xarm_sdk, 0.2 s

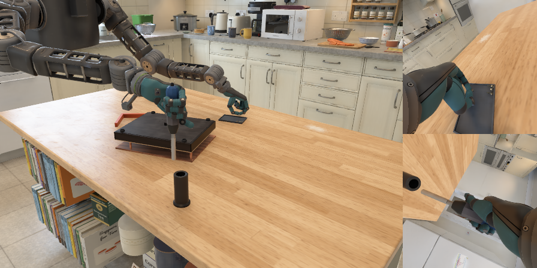R 809 -465 260, 60 -74 -31, 77 64 -4, 0, tips 64 97 79, 21 37 81, 5 31 66, -11 34 68. L 710 290 17, 11 -9 -99, -82 -58 -4, 0, tips 18 -40 105, 19 -52 107, 7 -45 63, -10 -43 56. Base. Camera 1170 -1088 521, -40 84 -38, 90 43 -1
right.set_servo_cartesian([808.7, -464.8, 259.9, -172.4, 71.7, 137.2])
right.set_gripper_position(0)
right.move_thumb(63.5, 96.7, 78.9)
right.move_index(21.0, 36.9, 80.7)
right.move_middle(5.4, 30.7, 65.6)
right.move_ring(-11.0, 33.7, 68.2)
left.set_servo_cartesian([710.1, 289.9, 16.8, -177.8, -8.0, -55.1])
left.set_gripper_position(0)
left.move_thumb(17.7, -39.6, 105.3)
left.move_index(19.1, -52.3, 107.2)
left.move_middle(6.7, -45.0, 62.7)
left.move_ring(-10.2, -43.1, 55.7)
base.move(0.0, 0.0, 0.0)

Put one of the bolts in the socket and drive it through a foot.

right.set_servo_cartesian([808.9, -464.8, 260.5, -172.6, 71.5, 137.0])
right.move_thumb(64.7, 95.7, 80.0)
right.move_index(21.1, 37.0, 76.6)
right.move_middle(5.1, 33.3, 61.1)
right.move_ring(-11.8, 35.5, 65.0)
left.set_servo_cartesian([710.4, 289.7, 16.9, -177.8, -8.0, -55.1])
left.move_thumb(17.8, -45.6, 102.2)
left.move_index(20.1, -46.5, 103.9)
left.move_middle(6.7, -44.2, 63.5)
left.move_ring(-10.2, -42.7, 55.9)
base.move(0.1, 0.0, 0.0)
